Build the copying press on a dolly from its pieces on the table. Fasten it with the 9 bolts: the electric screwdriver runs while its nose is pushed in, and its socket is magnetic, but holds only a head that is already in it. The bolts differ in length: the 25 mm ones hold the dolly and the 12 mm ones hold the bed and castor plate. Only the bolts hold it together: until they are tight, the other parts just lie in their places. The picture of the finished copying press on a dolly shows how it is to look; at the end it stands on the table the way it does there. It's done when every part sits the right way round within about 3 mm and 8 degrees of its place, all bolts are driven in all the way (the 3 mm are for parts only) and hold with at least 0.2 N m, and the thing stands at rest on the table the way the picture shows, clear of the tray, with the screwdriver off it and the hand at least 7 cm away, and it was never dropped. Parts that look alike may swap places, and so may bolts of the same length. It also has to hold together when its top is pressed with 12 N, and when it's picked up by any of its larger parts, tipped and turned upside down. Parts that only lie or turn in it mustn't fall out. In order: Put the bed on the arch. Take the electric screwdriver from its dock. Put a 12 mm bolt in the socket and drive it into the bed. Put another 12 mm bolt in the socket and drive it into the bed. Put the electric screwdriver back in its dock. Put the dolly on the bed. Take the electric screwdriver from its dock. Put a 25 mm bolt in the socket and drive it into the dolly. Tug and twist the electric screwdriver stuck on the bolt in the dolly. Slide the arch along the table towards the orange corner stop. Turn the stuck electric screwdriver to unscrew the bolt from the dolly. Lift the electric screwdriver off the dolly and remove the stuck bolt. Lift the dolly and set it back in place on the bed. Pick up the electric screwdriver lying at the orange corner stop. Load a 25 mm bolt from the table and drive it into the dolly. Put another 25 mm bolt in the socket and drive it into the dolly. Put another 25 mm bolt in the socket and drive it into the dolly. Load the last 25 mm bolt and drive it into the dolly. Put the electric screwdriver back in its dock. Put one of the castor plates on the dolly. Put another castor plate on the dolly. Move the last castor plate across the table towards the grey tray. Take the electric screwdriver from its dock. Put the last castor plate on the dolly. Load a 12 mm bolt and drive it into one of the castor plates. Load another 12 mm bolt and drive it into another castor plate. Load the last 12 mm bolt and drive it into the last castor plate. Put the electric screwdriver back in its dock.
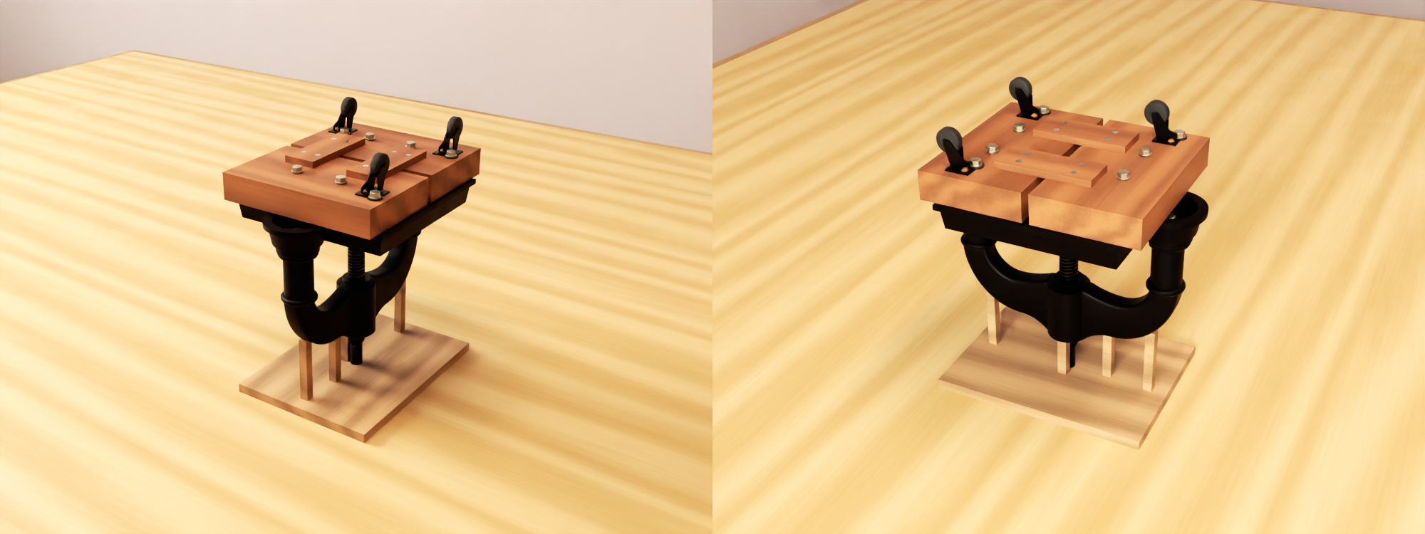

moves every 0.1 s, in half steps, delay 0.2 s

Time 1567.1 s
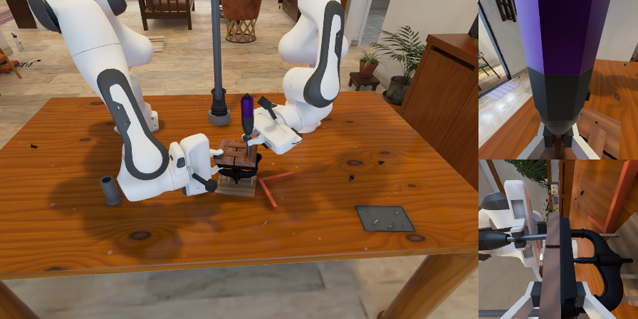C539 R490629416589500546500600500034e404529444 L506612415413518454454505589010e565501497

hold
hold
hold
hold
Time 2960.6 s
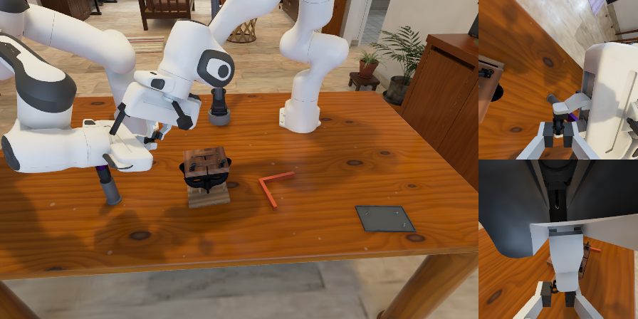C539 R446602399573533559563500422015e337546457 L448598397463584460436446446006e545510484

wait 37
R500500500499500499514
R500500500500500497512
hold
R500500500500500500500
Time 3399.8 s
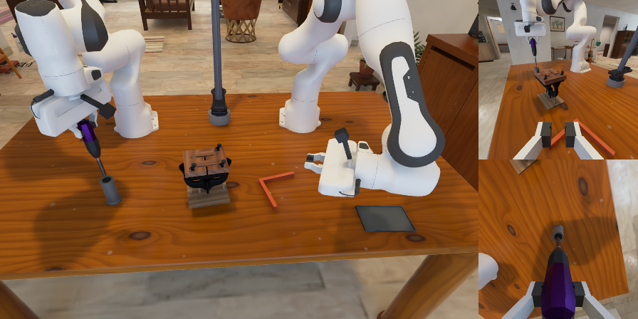C539 R403598404502600500466500406032e350509505 L547613395407508536536500593015e577527457

R501544501
R501550499e524488476
R500554500
R500554500
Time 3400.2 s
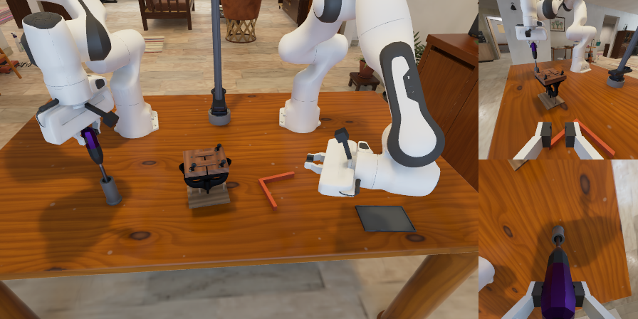C539 R403605404501600499467500406032e352508502 L547613395407509536536500593015e577527457

R499548499
R500538500
R499526501
R500518500
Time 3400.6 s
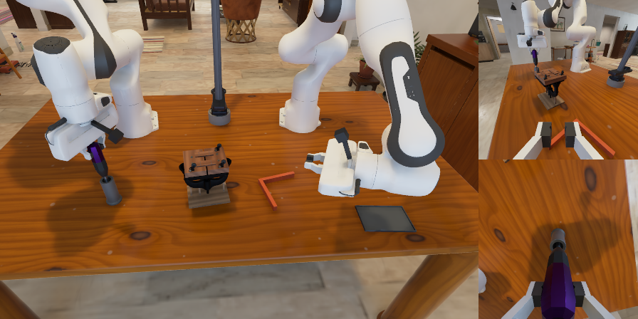C539 R403617404501600500467500406032e358506496 L547613395407509536536500593015e577527457

R500512500
R500508500
R500506500
R501504501
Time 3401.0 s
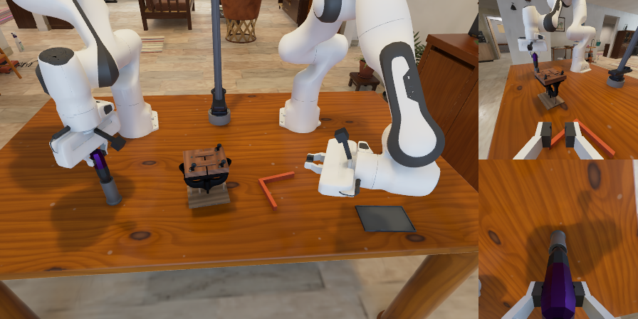C539 R403622404501600499467500406032e360505493 L547613395407509536536500593015e577527457

R500502500
hold
hold
hold
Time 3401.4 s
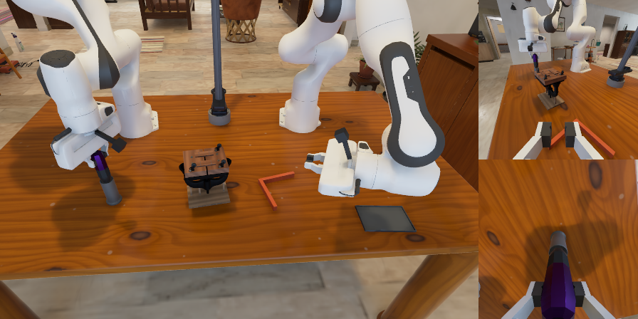C539 R403623404501600500467500406032e361505492 L547613395407508536536500593015e577527457

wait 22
R500502500500500500518
hold
hold
hold
hold
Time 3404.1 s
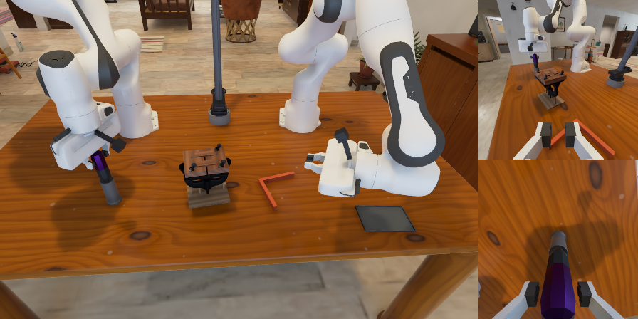C539 R403623404502600500467500406050e361505492 L547613395407508536536500593015e577527457

R500496500
R500490500
R500482500e494500514
R500472500
R501462499
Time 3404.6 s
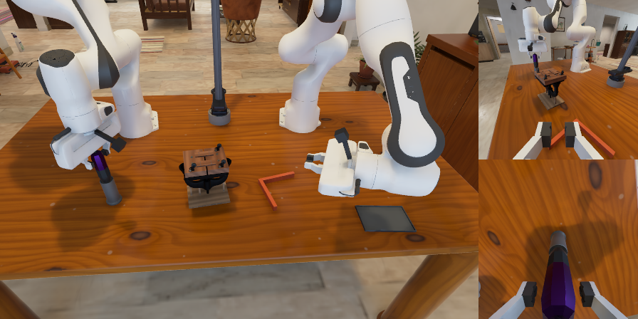C539 R403622404501600500467500406050e360505493 L547613395407508536536500593015e577527457

R500452497
R501446499
R501446499
R500454500
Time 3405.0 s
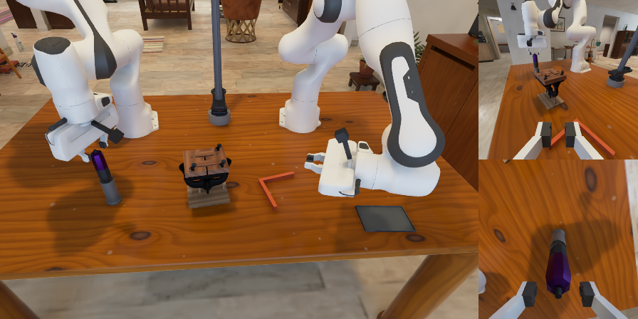C539 R403613404501600499466500406050e354507499 L547613395407508536536500593015e577527457

R499462501
R500474500e497500511
R500484500
R500492500
